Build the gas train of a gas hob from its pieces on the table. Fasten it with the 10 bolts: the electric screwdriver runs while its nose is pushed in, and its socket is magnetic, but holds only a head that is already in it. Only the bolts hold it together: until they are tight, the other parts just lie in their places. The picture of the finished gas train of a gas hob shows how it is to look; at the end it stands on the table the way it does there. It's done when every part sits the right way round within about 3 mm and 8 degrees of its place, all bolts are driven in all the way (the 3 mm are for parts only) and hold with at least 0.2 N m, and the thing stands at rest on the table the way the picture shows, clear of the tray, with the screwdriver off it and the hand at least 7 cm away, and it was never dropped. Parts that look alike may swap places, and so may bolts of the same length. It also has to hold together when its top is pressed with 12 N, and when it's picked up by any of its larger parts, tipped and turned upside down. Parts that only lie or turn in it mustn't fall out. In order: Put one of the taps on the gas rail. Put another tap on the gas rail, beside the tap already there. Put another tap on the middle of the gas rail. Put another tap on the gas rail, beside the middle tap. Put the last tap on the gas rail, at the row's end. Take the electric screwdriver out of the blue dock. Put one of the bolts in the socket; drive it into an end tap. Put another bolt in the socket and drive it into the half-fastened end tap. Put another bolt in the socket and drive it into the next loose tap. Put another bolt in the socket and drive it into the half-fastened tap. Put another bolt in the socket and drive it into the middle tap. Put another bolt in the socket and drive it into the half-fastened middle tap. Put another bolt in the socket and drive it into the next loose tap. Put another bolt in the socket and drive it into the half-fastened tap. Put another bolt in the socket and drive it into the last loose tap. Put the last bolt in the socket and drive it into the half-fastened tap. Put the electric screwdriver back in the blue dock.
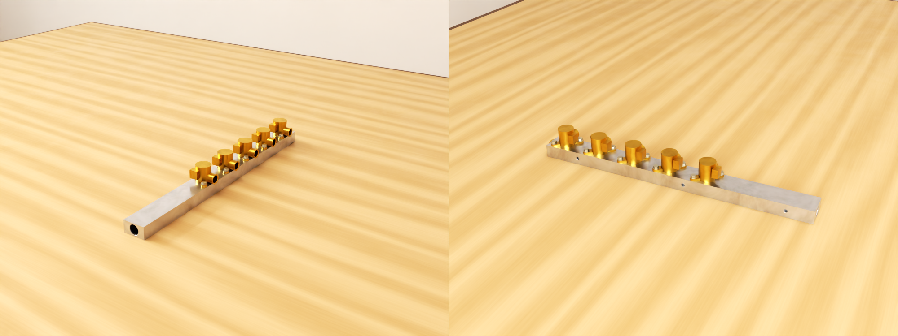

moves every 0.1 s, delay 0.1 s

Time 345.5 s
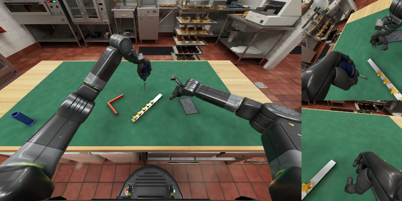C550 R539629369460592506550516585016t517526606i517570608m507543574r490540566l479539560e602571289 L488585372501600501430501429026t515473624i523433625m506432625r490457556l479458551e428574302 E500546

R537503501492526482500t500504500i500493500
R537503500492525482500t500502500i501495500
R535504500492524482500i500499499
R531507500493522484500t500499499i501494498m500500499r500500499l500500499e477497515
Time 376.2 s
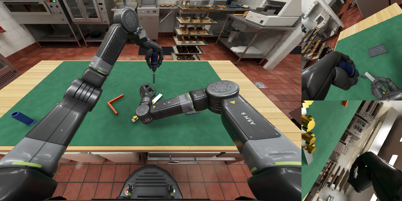C549 R508605363563522575424494565000t518543606i519551607m506545564r490543557l478542552e572564310 L506569370504600500414504450026t514473624i523433625m506432625r490457556l479458551e442566310 E500546

R534500485481502527500r500500499 L498529499500483500500
R535500487481502528500e560498480 L498537499500479500500
R536500488481502528500t503517488 L496541499500477500500
R536500487480502527500 L496541499500478500500
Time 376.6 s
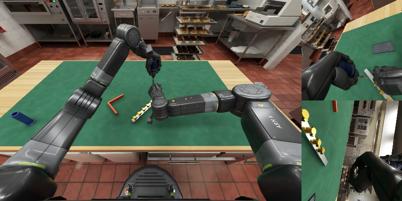C550 R517605353549561562430485570000t518543606i519551607m506545563r490543556l478542551e591562299 L501580367504600501428504430026t514473624i523433625m506432625r490457556l479458551e434576303 E500546

R536500487480501527500 L496536499501481500500
R536501487481501528500i504484489 L497534498500485501500
R533502490481502528500e547492457 L499527499500489501500t504469488
R527503495480502528500t503516489i504485489 L500521499500494500500
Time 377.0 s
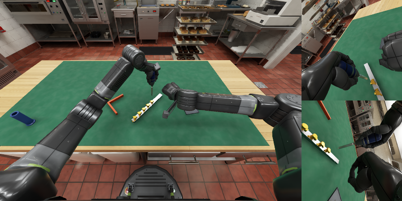C550 R530606347520589540438480576000t518543606i519551608m506545563r490543556l478542551e613560283 L500595366503600502448503415026t514473624i523433625m506432625r490457556l479458551e433584299 E500546

R518503503480502528500t502514491i503487491r500500501l501500501 L499513499
R508505510481501528500t502513491i503488491m500500501 L498510499500499500500t503469488
R498503518481501527500 L499503500
R492504523481502527500t502514491i503487491
